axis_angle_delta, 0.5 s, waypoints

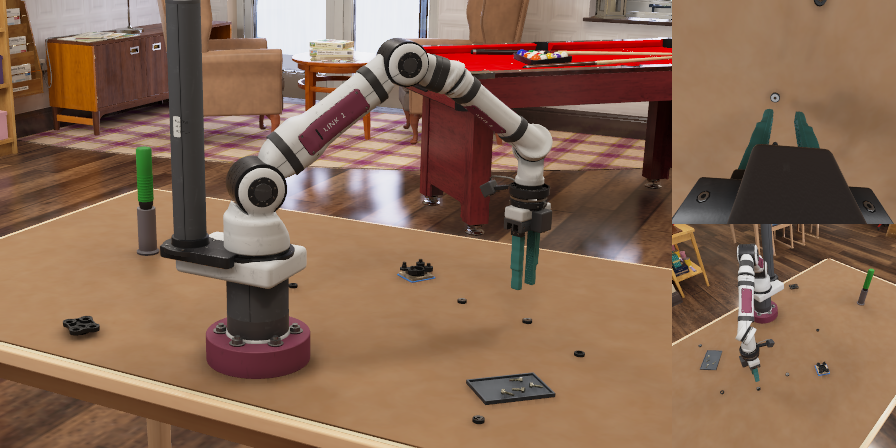R 346 -333 85, 1 0 -100, -94 33 -1, 27. Camera -1351 -843 701, 85 44 -28, 46 -89 1

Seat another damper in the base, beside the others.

position: -7.7 -11.5 -4.1; rotation: 0.01 0.07 -1.00 10.0
